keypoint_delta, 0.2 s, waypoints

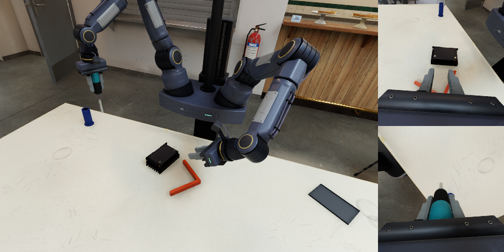R -393 420 869, 2 100 -1, -72 1 -69, 33. L 52 496 543, -66 58 48, 59 0 80, 30. Base. Camera 1420, 3 57 82, 100 -6 0

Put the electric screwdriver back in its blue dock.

R453500522473500481526499522 L500500500 B500500500
